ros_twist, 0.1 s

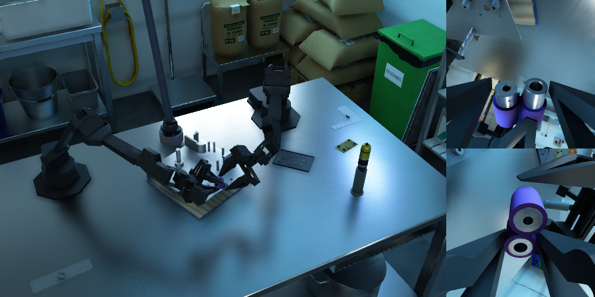R 506 -10 161, 5 85 -53, -5 53 85, 23. L 486 18 150, -11 -82 -57, 96 6 -27, 51. Camera 1635 -504 1308, -71 32 -63, 42 91 -1

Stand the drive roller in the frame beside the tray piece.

right_twist: {linear: {x: 0.000, y: 0.000, z: 0.000}, angular: {x: 0.00, y: 0.00, z: 0.00}}
right_gripper: {position: 0.013}
left_twist: {linear: {x: 0.000, y: 0.000, z: 0.000}, angular: {x: 0.00, y: 0.00, z: 0.00}}
left_gripper: {position: 0.056}
